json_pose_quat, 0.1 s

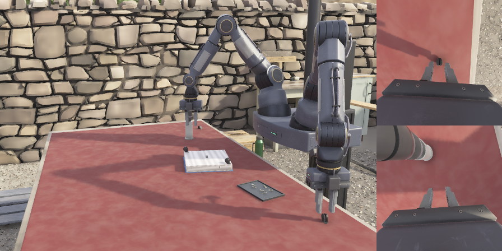R 429 -328 111, 0 0 -100, -86 51 0, 32. L 299 569 42, 0 0 -100, -97 25 0, 28. Base. Camera 956 1373 531, -28 -93 -24, -96 29 -2
{"right": {"position": [0.429, -0.328, 0.111], "rotation": [0.003, 0.496, -0.868, 0.000], "gripper": 0.032}, "left": {"position": [0.299, 0.569, 0.042], "rotation": [0.001, 0.612, -0.791, 0.000], "gripper": 0.028}, "base": [0.000, 0.000, 0.000]}

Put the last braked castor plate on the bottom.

{"left": {"position": [0.298, 0.568, 0.032], "gripper": 0.031}}
